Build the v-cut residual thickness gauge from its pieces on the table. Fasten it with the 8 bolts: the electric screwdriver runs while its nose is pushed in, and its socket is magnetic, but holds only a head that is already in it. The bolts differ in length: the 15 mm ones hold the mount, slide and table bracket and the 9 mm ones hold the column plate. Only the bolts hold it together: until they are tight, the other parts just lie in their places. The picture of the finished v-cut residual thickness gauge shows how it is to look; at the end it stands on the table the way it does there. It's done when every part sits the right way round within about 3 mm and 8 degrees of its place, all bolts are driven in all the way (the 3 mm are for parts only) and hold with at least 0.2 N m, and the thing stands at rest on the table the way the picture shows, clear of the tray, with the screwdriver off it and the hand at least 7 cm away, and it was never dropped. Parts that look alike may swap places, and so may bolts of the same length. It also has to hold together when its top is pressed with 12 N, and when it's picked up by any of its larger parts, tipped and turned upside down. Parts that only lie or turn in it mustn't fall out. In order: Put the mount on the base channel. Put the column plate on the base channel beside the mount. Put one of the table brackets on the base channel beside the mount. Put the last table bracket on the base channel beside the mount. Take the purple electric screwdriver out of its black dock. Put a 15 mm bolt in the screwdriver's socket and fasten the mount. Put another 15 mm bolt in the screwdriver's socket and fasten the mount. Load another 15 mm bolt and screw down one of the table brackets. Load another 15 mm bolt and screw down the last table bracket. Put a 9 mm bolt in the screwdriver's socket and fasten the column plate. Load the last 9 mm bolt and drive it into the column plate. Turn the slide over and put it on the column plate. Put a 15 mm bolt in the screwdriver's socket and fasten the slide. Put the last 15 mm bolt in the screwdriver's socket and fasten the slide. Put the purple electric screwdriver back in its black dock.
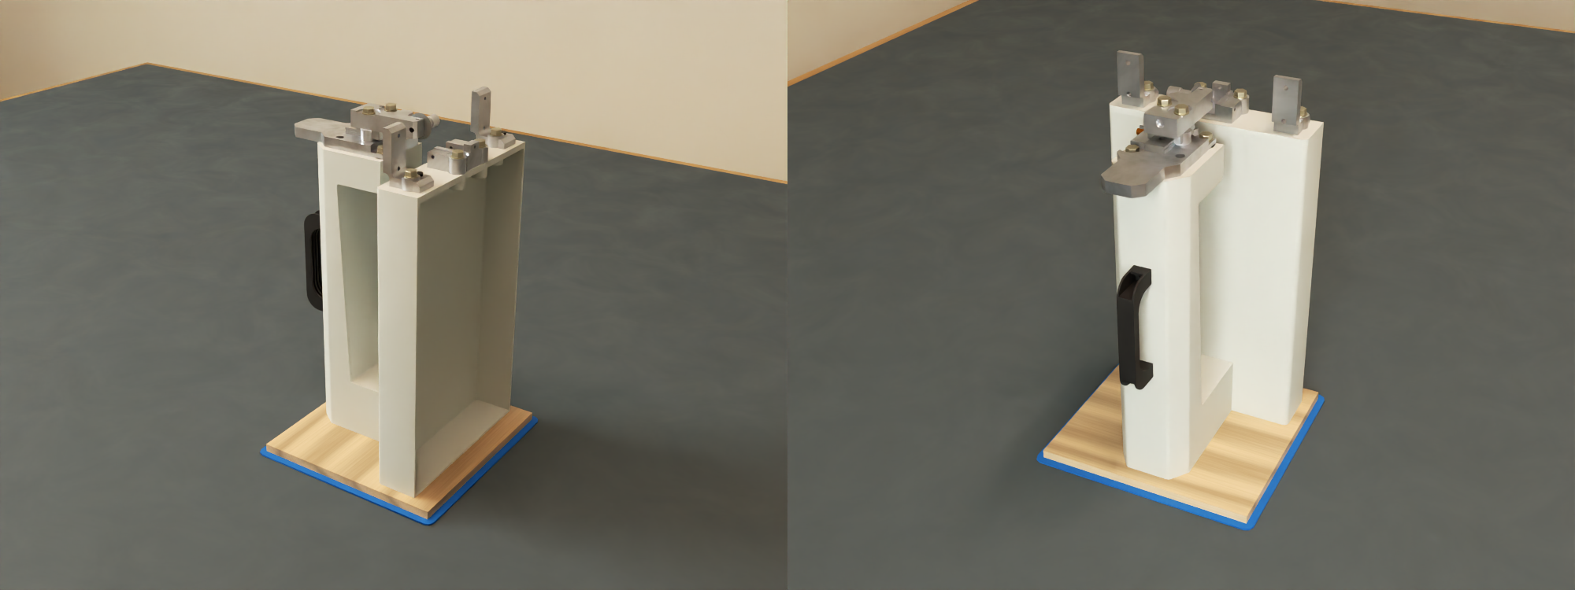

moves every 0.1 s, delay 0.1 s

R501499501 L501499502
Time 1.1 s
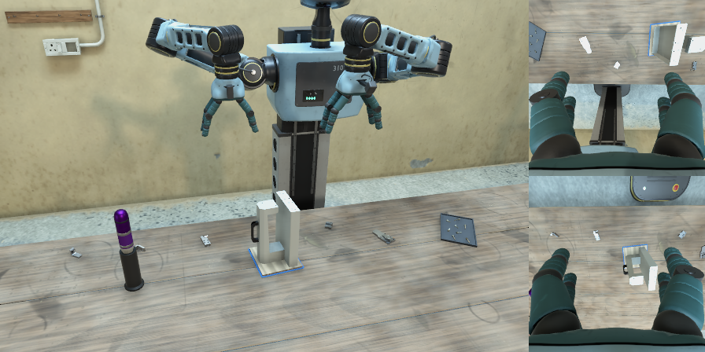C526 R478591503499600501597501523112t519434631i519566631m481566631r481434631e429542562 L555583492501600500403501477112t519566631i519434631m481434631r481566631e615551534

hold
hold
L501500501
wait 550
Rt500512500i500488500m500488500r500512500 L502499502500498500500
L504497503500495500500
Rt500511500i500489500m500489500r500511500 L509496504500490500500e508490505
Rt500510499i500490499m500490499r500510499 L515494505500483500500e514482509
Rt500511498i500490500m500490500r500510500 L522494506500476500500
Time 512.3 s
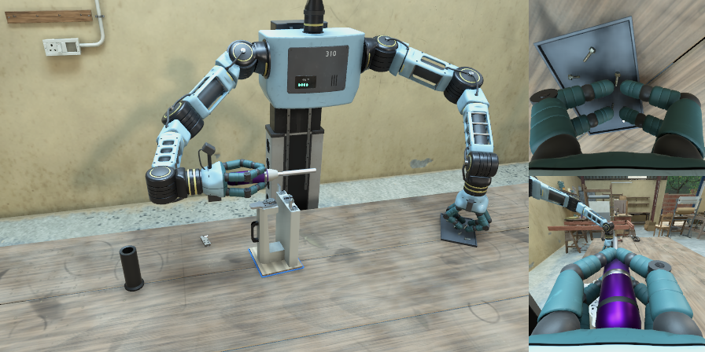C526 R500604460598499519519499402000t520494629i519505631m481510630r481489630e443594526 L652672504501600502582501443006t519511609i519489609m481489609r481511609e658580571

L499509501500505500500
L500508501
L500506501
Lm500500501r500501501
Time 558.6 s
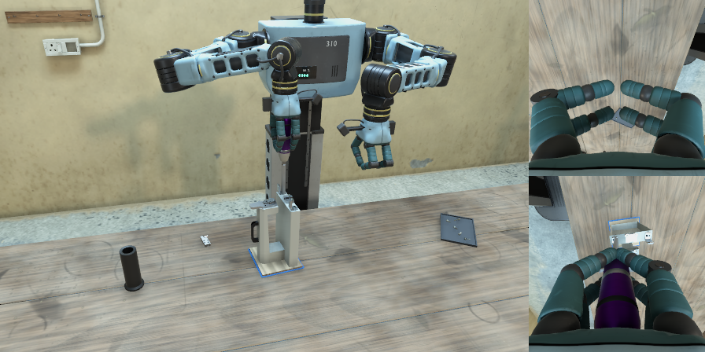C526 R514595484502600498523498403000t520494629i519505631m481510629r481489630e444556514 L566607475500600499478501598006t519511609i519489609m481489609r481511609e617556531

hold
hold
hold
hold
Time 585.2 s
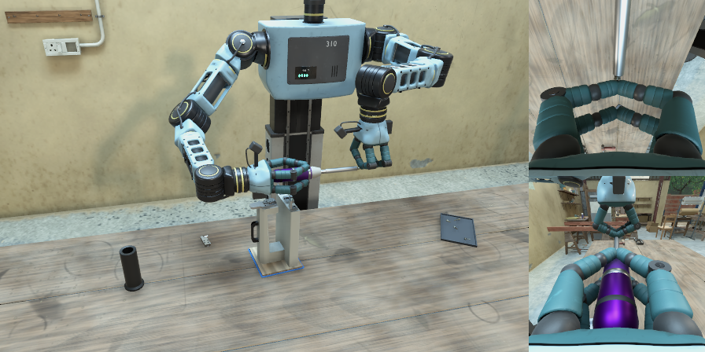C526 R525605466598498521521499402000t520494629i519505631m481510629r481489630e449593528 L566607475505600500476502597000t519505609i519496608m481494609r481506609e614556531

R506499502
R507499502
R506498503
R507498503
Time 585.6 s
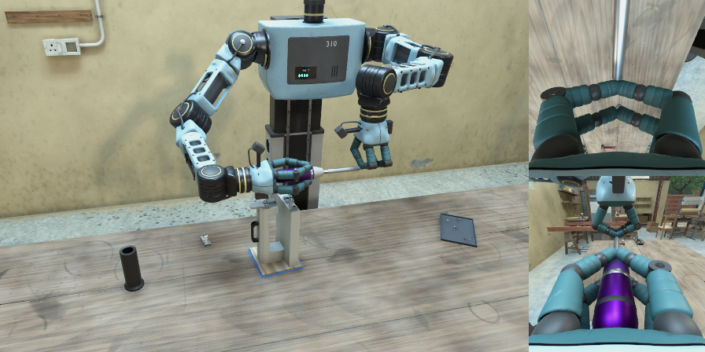C526 R527605466598498521521499402000t520494629i519505631m481510629r481489630e449594527 L566607475505600500475502597000t519505608i519496608m481494609r481506609e615556531

R507498504
R507499503
Li500504497m500505497r500495497
Lt500497498
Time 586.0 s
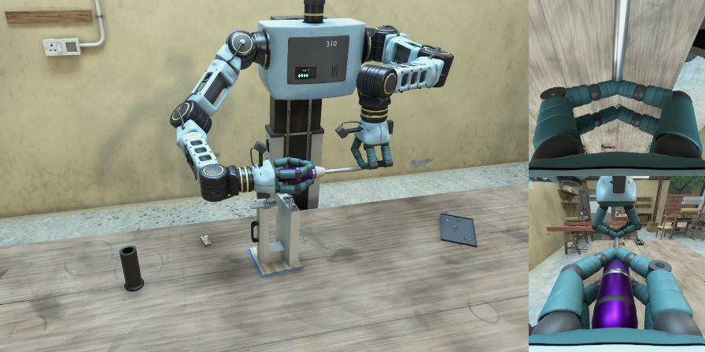C526 R528605467598499521521499402000t520494629i519505631m481510629r481489630e449594528 L566607475505600500475502597000t519505609i519496609m481494609r481506609e615556531

Li500505496m500506496r500494496
R503498503 Li500504497m500505497r500495497
R501498503
R499498502 Lt500498498m500504497r500496497
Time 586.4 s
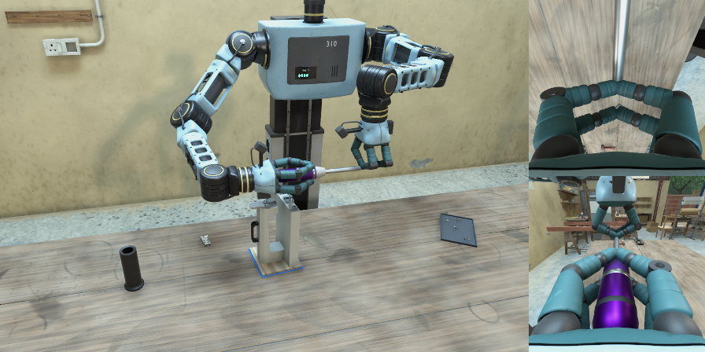C526 R528605467598499521521499402000t520494629i519505631m481510629r481489630e449594528 L566607475505600500475502597000t519505609i519496609m481494609r481506609e615556531

hold
hold
R501499502 Lt500498499
hold
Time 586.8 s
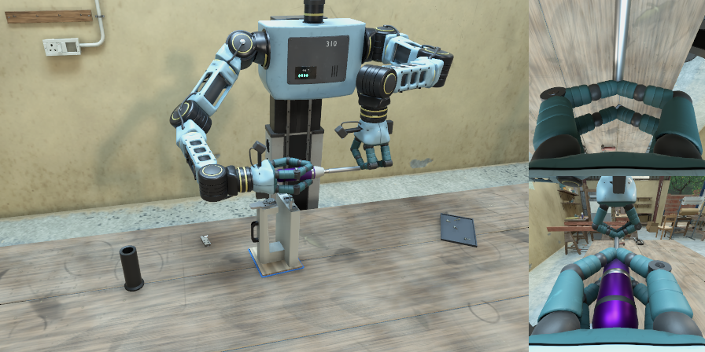C526 R527605467598499521521499402000t520494629i519505631m481510629r481489630e449594528 L566607475505600500475502597000t519505609i519496609m481494609r481506609e615556531

hold
Lm500505497r500495497
Lt500497498i500505496m500506496r500495496
Lr500494496
Lt500496497i500506495m500507495r500493495
Li500507495
Lm500508494r500492494
Lt500495496i500508494
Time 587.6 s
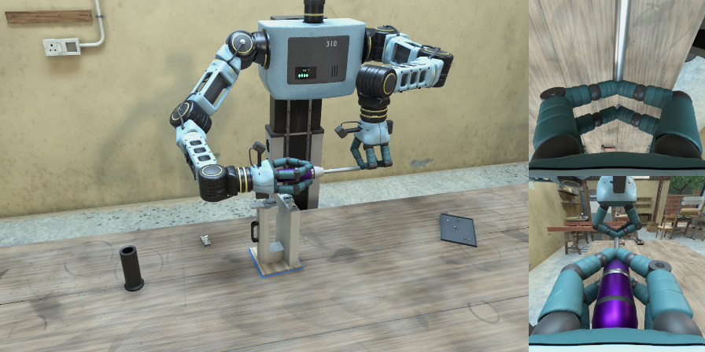C526 R527605467598499521521499402000t520494629i519505631m481510629r481489630e449594528 L566607475505600500476502597000t519505609i519496609m481495609r481506609e614556531

Li500508493m500509493r500491493
Lt500494496i500509493
Lt500494495i500509492m500510492r500490492
Li500510492
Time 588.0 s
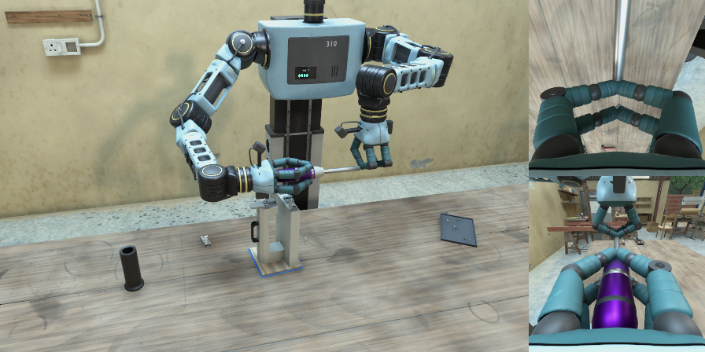C526 R527605467598499521521499402000t520494629i519505631m481510629r481489630e449594528 L566607475505600500476502597000t519505609i519496609m481495609r481505609e614556531

Lt500493495i500511491m500511491r500489491
hold
Lt500493494i500512490m500512490r500488490
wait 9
Lt500495496i500508493m500508493r500492493
Lt500501498i500500497m500501497r500499497
Lt500506500i500494500m500495500r500505500
Lt500507501i500493501m500494501r500505501
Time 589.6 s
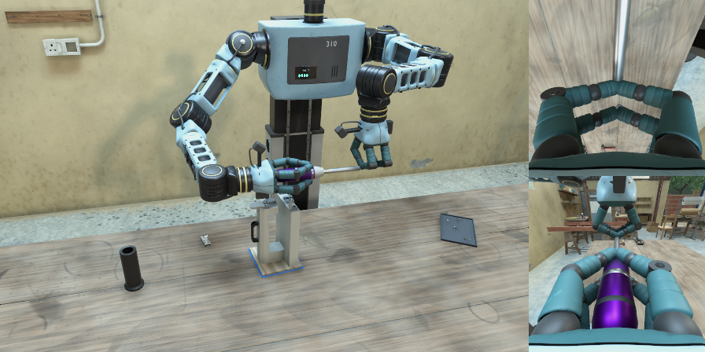C526 R527605467598499521521499402000t520494629i519505631m481510629r481489630e449594528 L566607475505600500476502597000t519505608i519496608m481495609r481506609e614556531

Lt500506502m500496501r500504501
Lt500504501
R502498501 Lm500499500
hold
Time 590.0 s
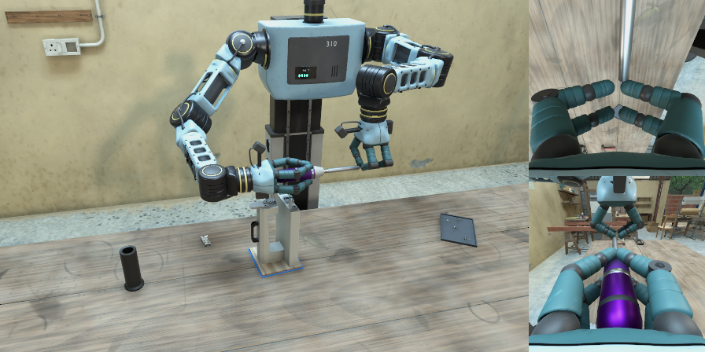C526 R527605467598499521521499402000t520494629i519505631m481510629r481489630e449594528 L566607475505600500476502597007t519512609i519489609m481490609r481510609e614556531

hold
R501498502
R500499501 Lt500499500
R498499501
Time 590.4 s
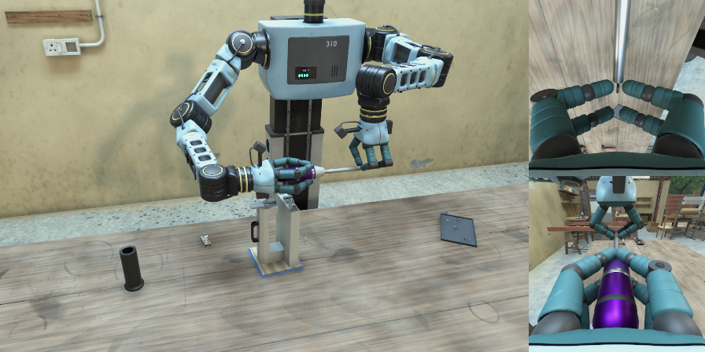C526 R527605467598499521521499402000t520494629i519505631m481510629r481489630e449594528 L566607475505600500476502597008t519513609i519489609m481489609r481511609e614556531

R497499500 Lt500498500
R496499500
R494499500
R494498501
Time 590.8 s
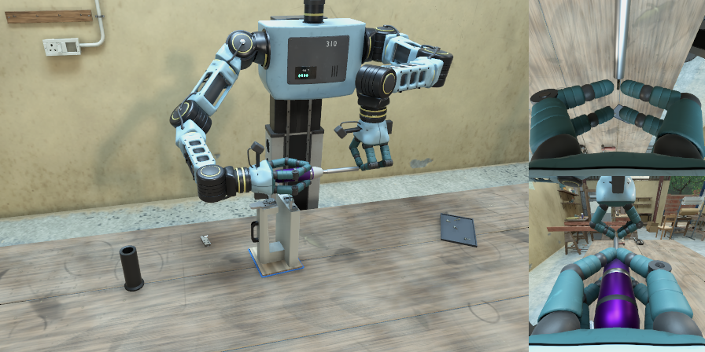C526 R526605466598498521521499402000t520494629i519505631m481510629r481489630e449594527 L566607475505600500476502597006t519511609i519489609m481489609r481511609e614556531

R494497501500500502500
R494496501499500504500
R495495500499500506500
R496495501498500507500 L502499502500499500500
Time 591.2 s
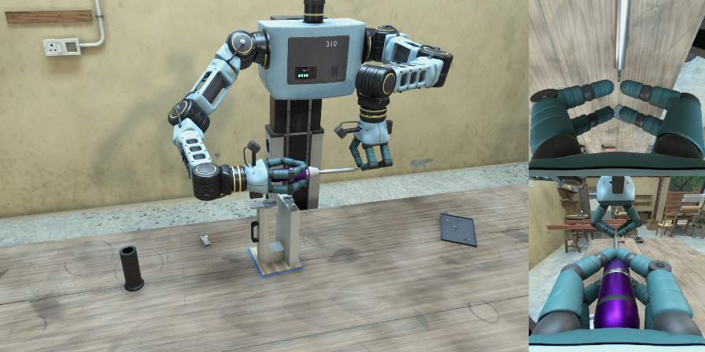C526 R523605466598501521521499402000t520494629i519505631m481510629r481489630e448593528 L566607475505600500476502597006t519511609i519489609m481489609r481511609e614556531

R497494501498500508500 L503499503500497500500
R498492501498500510500 L505499503500494500500
R499491501498500511500 L507499504499491500500
R500490501497500513500 L510500504499488500500
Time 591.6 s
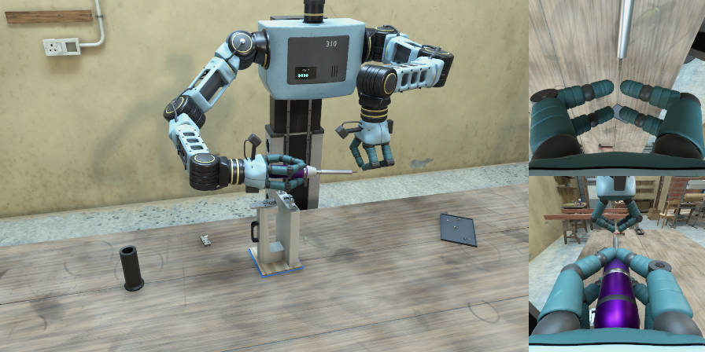C526 R522603465597512521521499402000t520494629i519505631m481510629r481489630e445590527 L567607475505600500471502596006t519511609i519489609m481489609r481511609e615556531

R501491502497499513500 L512501505499485500500
R501490501497500514500 L514501506499483500500
R501490501497500514500 L516502507499480500500
R501490501497500514500 L518503508499478500500
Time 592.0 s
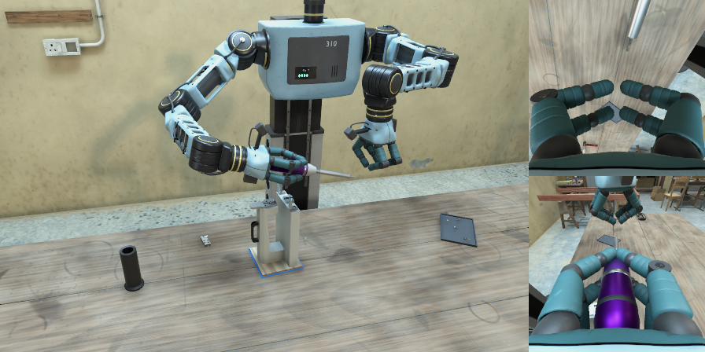C526 R522601465593530520521499402000t520494629i519505631m481510629r481489630e442584526 L571607476505600499452503588006t519511609i519489609m481489609r481511609e620557533

R501489501497500514500 L519504508500477500500
R501490501497500514500 L518505509500476500500
R501490502497500514500 L518506508499476500500
R500490502497500513500 L519506507499476500500
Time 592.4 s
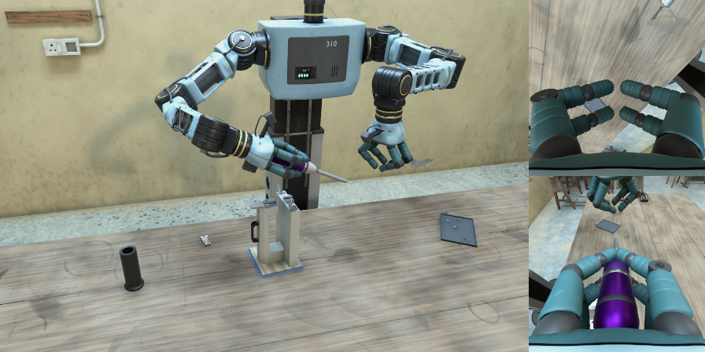C526 R522598465587545519522499402000t520494629i519505631m481510629r481489630e440579524 L577609479505600500429503571006t519511609i519489609m481489609r481511609e626559535

R501490502497500513500 L519507507499476500500
R501489502497500513500 L519507507499476500500
R502489501497500514500 L519508507499476500500
R501489502497500514500 L518508507499476500500
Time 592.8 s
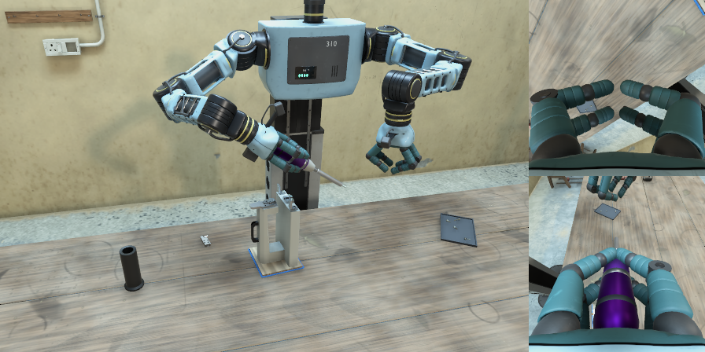C526 R522596465580558517522499402000t520494629i519505631m481510629r481489630e440576522 L582611481505600500414504551006t519511609i519489609m481489609r481511609e630560537

R501490502497500514500e505485490 L518508508500476500500
R501490502497500514500 L518508508500476500500
R501490502497500514500 L519508507499476500500
R502490501497499514500 L518509507499476500500
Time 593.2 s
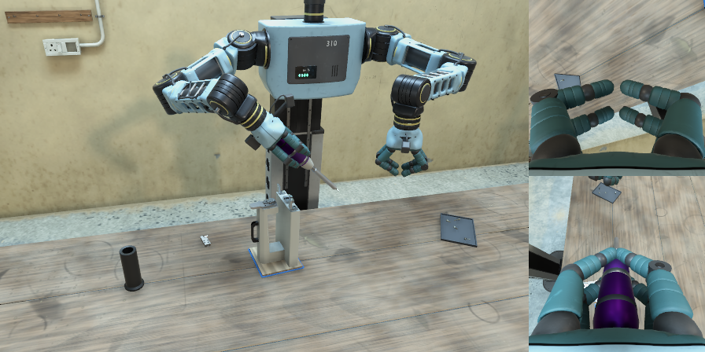C526 R522593465568572515522500402000t520494629i519505631m481510629r481489630e442570519 L589615483505600501402504520006t519511609i519489609m481489609r481511609e636562541

R502490501497499514500 L518509506499476500500
R501490501497500514500 L517509506500476500500
R501491502497500514500 L516509506499476500500
R501491502497500514500 L517509507499476500500
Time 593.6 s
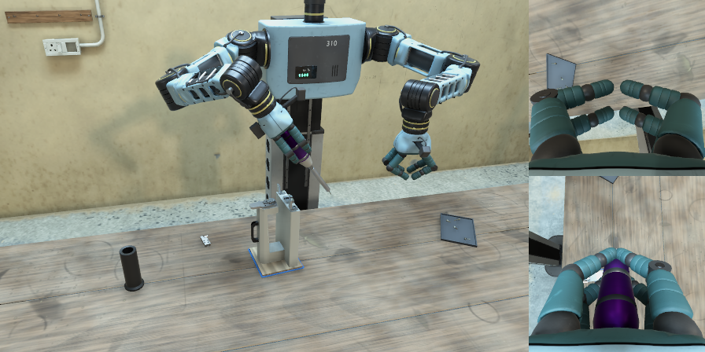C526 R522591465556582513522500403000t520494629i519505631m481510629r481489630e444567516 L594618484504600502400504495006t519511609i519489609m481489609r481511609e639563544

R501491502497500514500 L517510508499476499500
R501490502497500513500 L518510508500476499500
R501491502497500513500 L518510507500476500500
R502491501497500514500 L517510507499476500500
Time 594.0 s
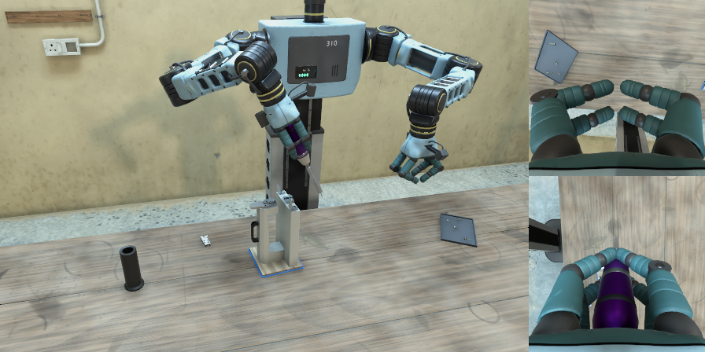C526 R521589465542590510522500403000t520494629i519505631m481510629r481489630e448564513 L600621486504600502406505466006t519511609i519489609m481489609r481511609e643565547

R501491501497500514500 L517511507499476500500
R501490502497500514500 L516510507499476500500
R501490502497500514500 L517510507500476500500
R501490502497500514500 L516510507500476500500
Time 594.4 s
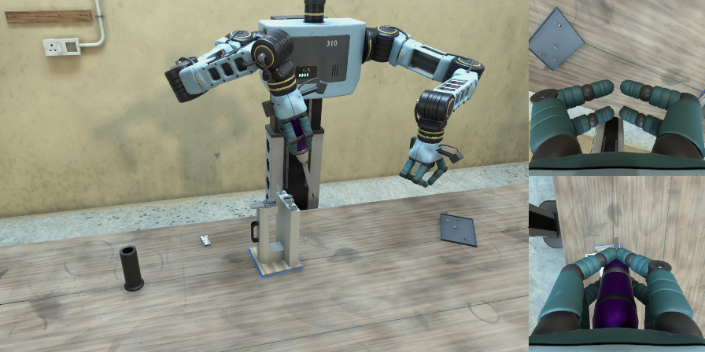C526 R521586465527596507522500403000t520494629i519505631m481510629r481489630e453560510 L605625488503600502420504441006t519511609i519489609m481489609r481511609e646567551

R502492502497500513500e516486492 L517510507500476499500
R501494502498500512500 L516510507499476499500
R501496501498500510500e511485495 L516510507499476499500
R501497501498500509500 L516510507499476500500
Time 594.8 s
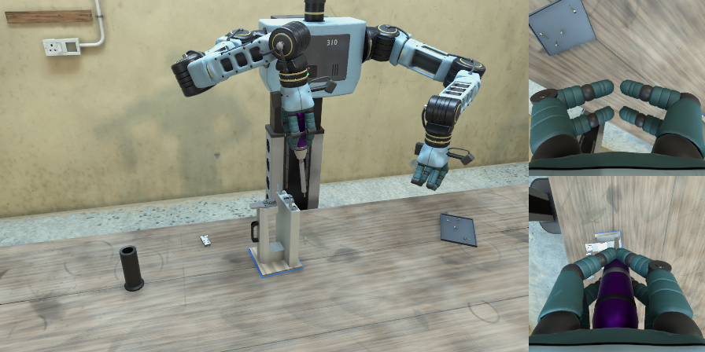C526 R521584465512599504522501403000t520494629i519505631m481510629r481489630e458556507 L611629490503600503440504420006t519511609i519489609m481489609r481511609e649568555

R500499501498500507500e507487497 L516510506500476500500
R500501501499500506500 L516510506500476500500e506504507
R500503501499499504500e503491499 L516511506500476499500
R500505501 L516512507499476499500e506507508
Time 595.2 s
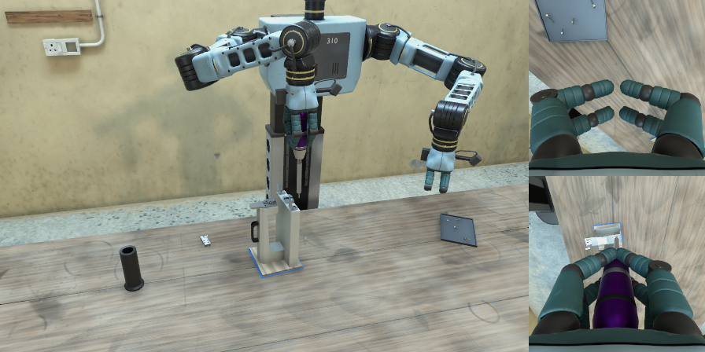C526 R521584465503600502522501403000t520494629i519505631m481510629r481489630e460552506 L617633492502600503465504406006t519511609i519489609m481489609r481511609e651568558

R500504501e499492500 L516511506499476499500
R499506502 L515512507499476500500e505509508
R499502501e500496500 L515510506500476500500
R499503502 L515512506500476500500
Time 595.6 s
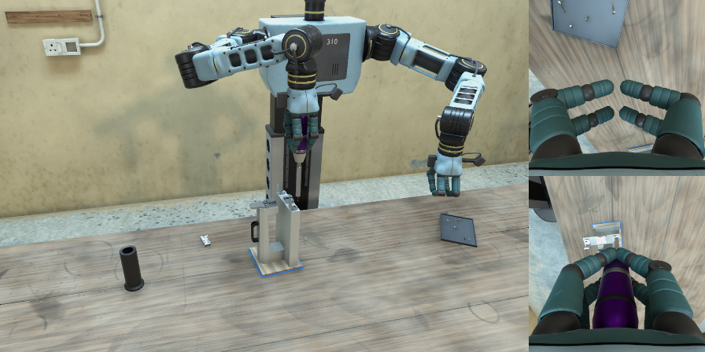C526 R521587465502600501523501403000t520494629i519505631m481510629r481489630e460551506 L623637494501600503497503400006t519511609i519489609m481489609r481511609e654571562

L515511505500476500500
R500501502 L515512506499476499500
L515512506499476499500
L515513506500476499500
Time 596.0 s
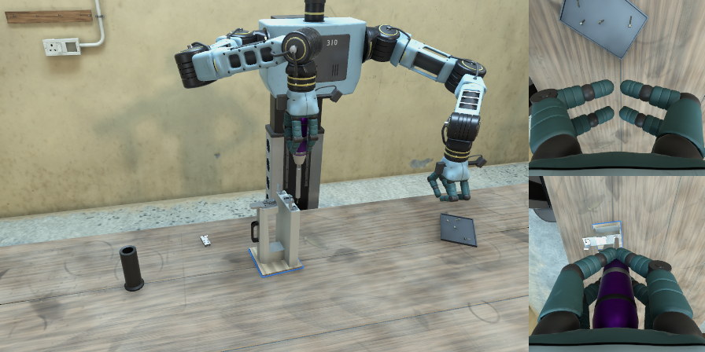C526 R522587465502600502523501403000t520494629i519505631m481510629r481489630e460551506 L628641495501600503523503403006t519511609i519489609m481489609r481511609e655571564

L514513505500476500500
L514513506500476500500
L514513506500476500500
L513512505499476499500
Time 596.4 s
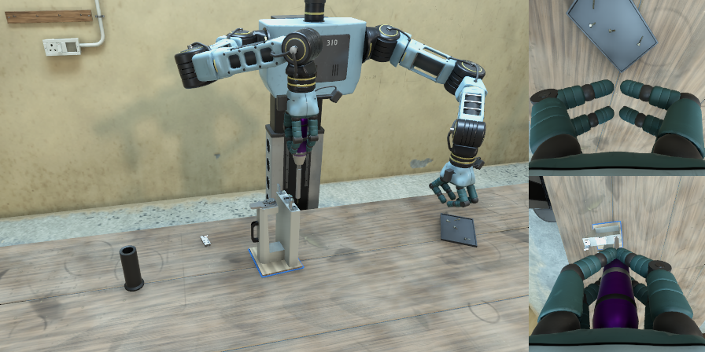C526 R522588465502600502523501403000t520494629i519505631m481510629r481489630e460551506 L633646496500600503553503415006t519511609i519489609m481489609r481511609e656573567

L513513505500476499500
L512514505499476499500
L512515505500476500500
L512515506500476500500
